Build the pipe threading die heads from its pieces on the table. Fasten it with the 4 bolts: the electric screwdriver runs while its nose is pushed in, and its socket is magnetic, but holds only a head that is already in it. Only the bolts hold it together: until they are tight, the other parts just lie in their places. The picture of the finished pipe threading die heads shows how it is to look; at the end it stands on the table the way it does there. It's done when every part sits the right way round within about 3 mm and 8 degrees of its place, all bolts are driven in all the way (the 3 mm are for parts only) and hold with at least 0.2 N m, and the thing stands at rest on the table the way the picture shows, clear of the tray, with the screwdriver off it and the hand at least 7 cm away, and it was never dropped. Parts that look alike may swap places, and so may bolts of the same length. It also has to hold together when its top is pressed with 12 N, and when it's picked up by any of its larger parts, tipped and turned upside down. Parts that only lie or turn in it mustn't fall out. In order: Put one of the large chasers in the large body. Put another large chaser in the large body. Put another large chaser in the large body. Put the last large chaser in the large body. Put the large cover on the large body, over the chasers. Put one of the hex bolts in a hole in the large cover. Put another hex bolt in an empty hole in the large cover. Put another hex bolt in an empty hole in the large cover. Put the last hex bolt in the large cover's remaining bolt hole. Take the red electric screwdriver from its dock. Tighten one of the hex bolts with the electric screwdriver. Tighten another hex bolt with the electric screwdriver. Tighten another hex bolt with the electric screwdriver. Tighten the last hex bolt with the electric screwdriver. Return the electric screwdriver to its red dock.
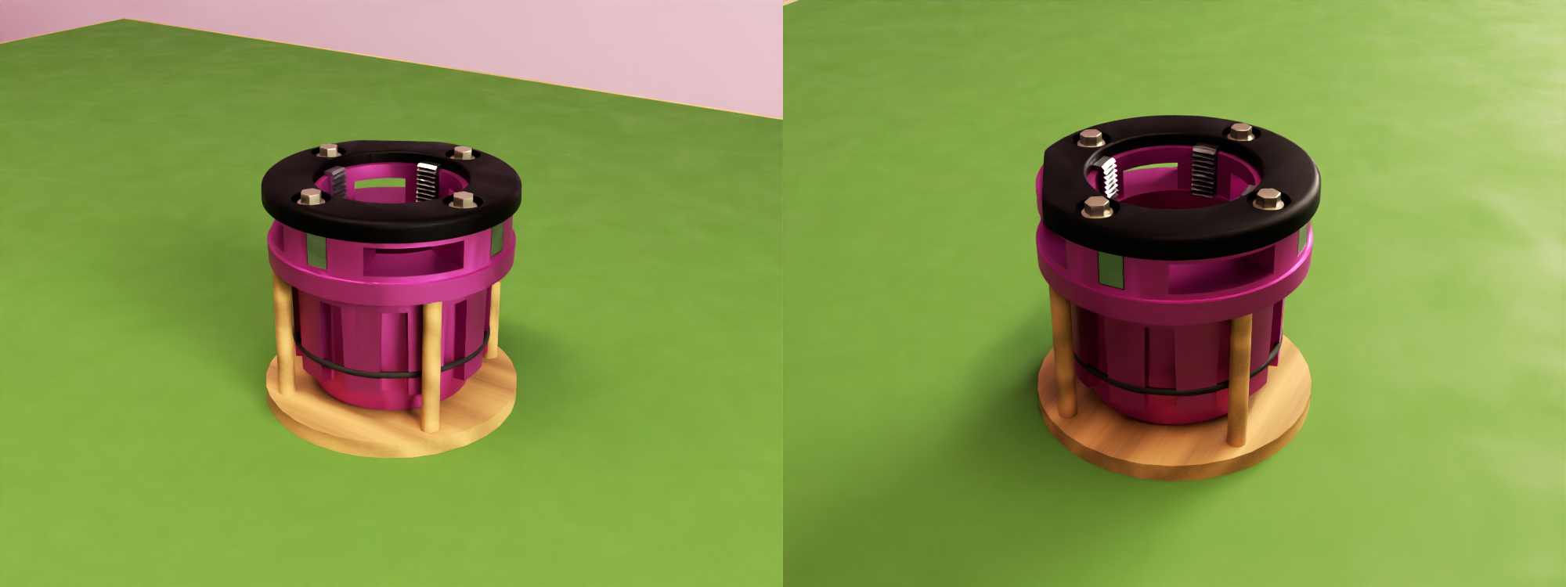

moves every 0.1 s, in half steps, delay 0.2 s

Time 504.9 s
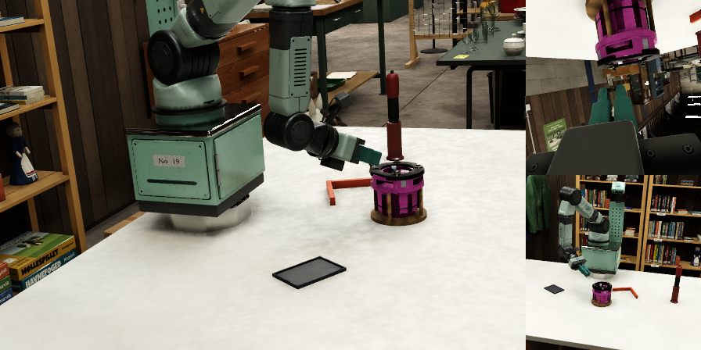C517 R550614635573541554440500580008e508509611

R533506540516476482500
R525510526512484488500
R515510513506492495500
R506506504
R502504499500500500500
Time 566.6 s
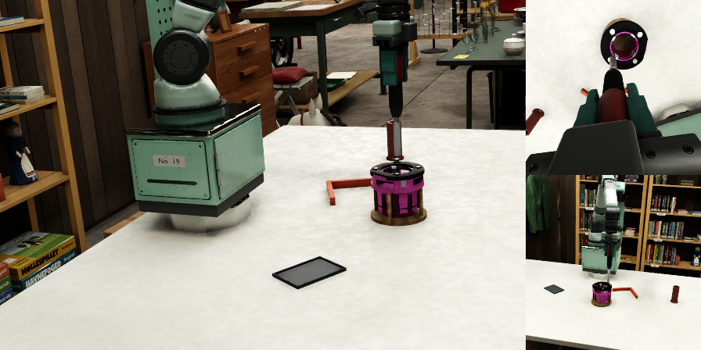C517 R564582660500600500438500421034e497477666

R501502508
R500504504
R499504503
hold
R500500500
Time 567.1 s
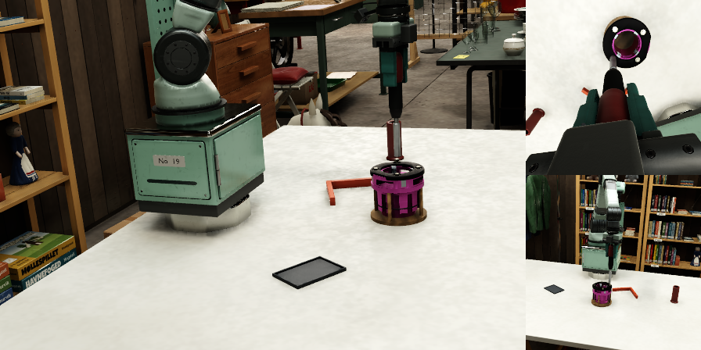C517 R564583662500600500438500421034e498478666

R502500499
hold
hold
hold
hold
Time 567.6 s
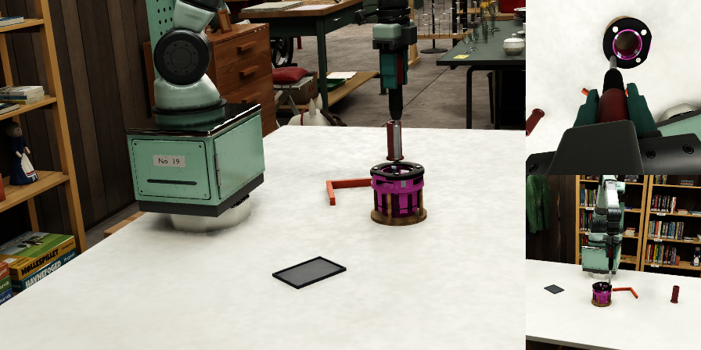C517 R564584662500600500438500421034e498478666

hold
hold
R498502501
R499508503
R499510503
R501510502
R500510500
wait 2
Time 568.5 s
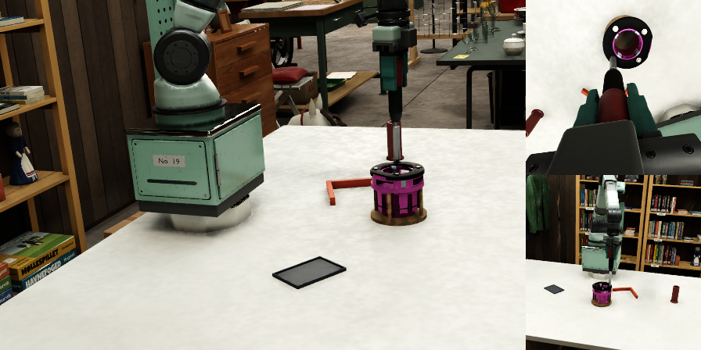C517 R564585662499600500438500421034e499478667

R500508500
hold
R500508500
hold
R500504500
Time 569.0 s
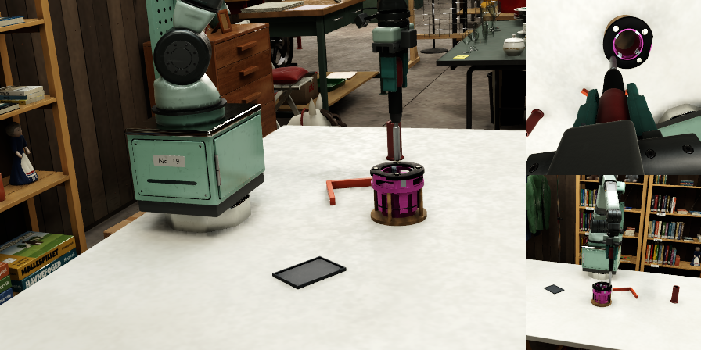C517 R564586662500600500438500421034e499478666

hold
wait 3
Re501502493
hold
hold
R500506500
